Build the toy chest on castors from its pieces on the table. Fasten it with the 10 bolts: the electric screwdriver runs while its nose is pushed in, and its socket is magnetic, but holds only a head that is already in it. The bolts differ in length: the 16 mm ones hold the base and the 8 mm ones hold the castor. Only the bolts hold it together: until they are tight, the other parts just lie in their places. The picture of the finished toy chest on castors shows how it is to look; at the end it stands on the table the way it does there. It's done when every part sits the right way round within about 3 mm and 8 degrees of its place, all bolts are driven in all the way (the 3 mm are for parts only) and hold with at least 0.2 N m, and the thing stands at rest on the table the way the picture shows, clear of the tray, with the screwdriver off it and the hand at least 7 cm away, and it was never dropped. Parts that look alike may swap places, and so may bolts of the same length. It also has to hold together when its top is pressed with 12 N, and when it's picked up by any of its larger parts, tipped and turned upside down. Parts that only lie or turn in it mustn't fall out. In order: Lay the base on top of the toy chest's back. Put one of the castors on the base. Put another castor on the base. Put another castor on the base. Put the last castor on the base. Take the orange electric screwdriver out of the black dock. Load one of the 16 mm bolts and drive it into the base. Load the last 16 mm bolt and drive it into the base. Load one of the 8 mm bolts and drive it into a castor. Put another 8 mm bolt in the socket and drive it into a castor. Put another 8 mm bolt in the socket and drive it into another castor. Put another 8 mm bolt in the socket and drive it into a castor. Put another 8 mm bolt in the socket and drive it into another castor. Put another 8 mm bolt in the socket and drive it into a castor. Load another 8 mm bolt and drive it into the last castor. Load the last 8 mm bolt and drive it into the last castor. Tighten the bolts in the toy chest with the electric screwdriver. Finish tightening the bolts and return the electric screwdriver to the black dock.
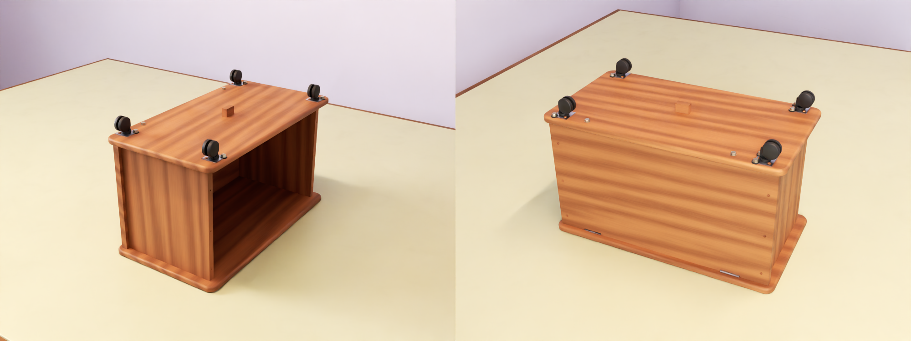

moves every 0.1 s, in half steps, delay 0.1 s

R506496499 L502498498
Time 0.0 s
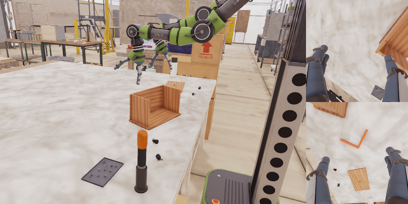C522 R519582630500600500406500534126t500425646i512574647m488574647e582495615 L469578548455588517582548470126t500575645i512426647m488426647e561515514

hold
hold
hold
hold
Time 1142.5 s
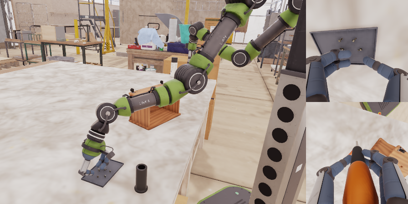C522 R565575626491598483495482402018t500482644i512519646m488516646e633551571 L453640420499599515446512417024t500521629i512480630m488480630e540557456

R422518493489492502500
R454510497
R482502500497498504500
R496498499500498502500
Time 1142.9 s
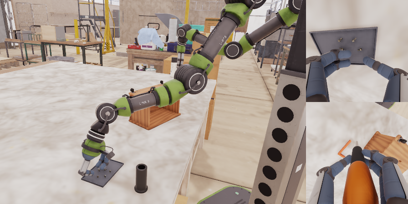C522 R549579625493597475500475403018t500482644i512519646m488516646e623541574 L453640420499599515446512417024t500521629i512480630m488480630e541557456

hold
hold
hold
hold
hold
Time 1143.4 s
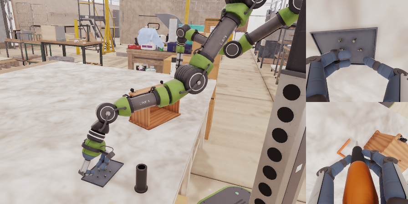C522 R548580625493597475502475403018t500482644i512519646m488516646e623541574 L453640420499599515446512417024t500521629i512480630m488480630e541557456

R504496501
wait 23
Lt500498500i500501500m500501500
L502500498500502500500t500495500i500505500m500505500
L505504497498506500500
L505508497498508500500t500495500i500505500m500505500
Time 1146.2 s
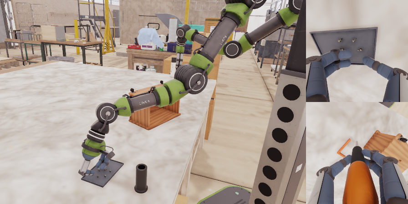C522 R548580625493597475501475403018t500482644i512519646m488516646e623541574 L453640420499599515445512417020t500519629i512482630m488481630e540557456

L505512497498510502500t500499500i500500501m500501500
L505512497500508502500t500498499i500502500m500502500
L505510497t500496498i500503499m500503499
L504508499t500494497i500504498m500504498
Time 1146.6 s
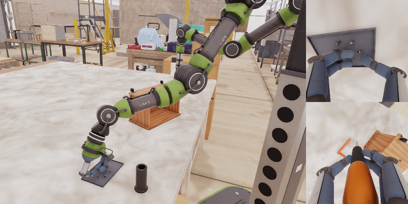C522 R548580625493597475501475403018t500482644i512519646m488516646e623541574 L453642419500599513441511420013t500515629i512485631m488485630e540557456

L502506498i500504498
L502506498t500497499m500503499
L502506498t500503503i500499502m500499502
L504506499i500498502
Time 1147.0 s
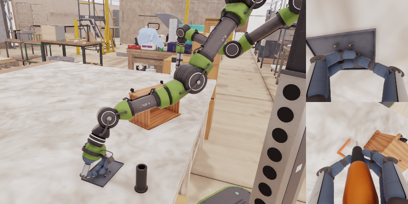C522 R548580625493597475501475403018t500482644i512519646m488516646e623541574 L453644419500599514441511420003t500510626i512489629m488489629e540557456

hold
L502498500
Lt500503502
hold
L502498498t500504502
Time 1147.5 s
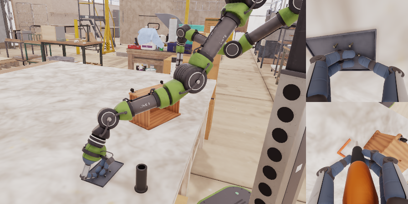C522 R548580625493597475501475403018t500482644i512519646m488516646e623541574 L454645419500599514441511420007t500512628i512488631m488488631e539556455

hold
Lt500504502
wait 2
L504500503t500503502
L504498503t500502501
Lt500498499i500502499m500502499
Lt500496498i500503498m500503498
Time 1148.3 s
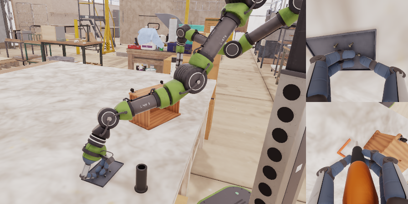C522 R548580625493597475501475403018t500482644i512519646m488516646e623541574 L454644419499599513441511420009t500514629i512488631m488488631e540557456

L502500502t500495497i500504498m500504498
Lt500496498
L502498500i500502499m500503499
L504498499t500498500i500502500
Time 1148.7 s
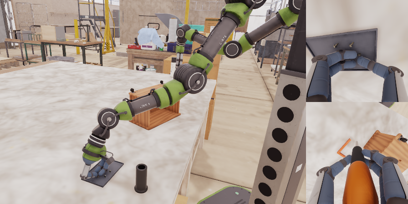C522 R548580625493597475501475403018t500482644i512519646m488516646e623541574 L454645419500599514441511420000t500509626i512491629m488492629e540557456

L504500499i500502500m500502500
Lt500500501i500501501m500500501
L502502498t500499500i500502500m500501500
L502502498t500498500m500502500
L502504500
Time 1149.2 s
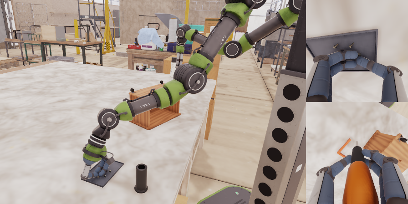C522 R548580625493597475501475403018t500482644i512519646m488516646e623541574 L454645419500599514441511420000t500508627i512493629m488493629e540557456

Lt500498500i500502500m500502500
L504500501m500502500
Li500502500
Lt500499500
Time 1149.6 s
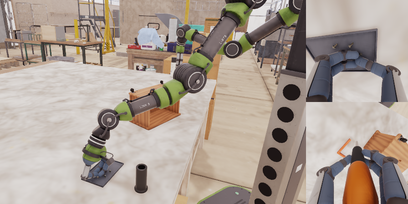C522 R548580625493597475501475403018t500482644i512519646m488516646e623541574 L454645419499599513441510420000t500505626i512495628m488495629e539556455

Li500502500m500502499
Lt500498500
hold
hold
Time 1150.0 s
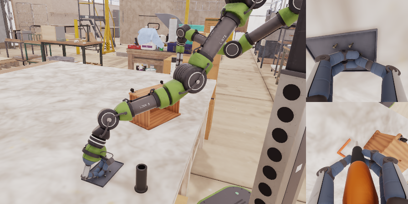C522 R548580625493597475501475403018t500482644i512519646m488516646e623541574 L454645419499599513441511420000t500505627i512495629m488496629e539556455

Lm500502499
L504500501
L504492501m500502500
L504484501t500499500
L504476501
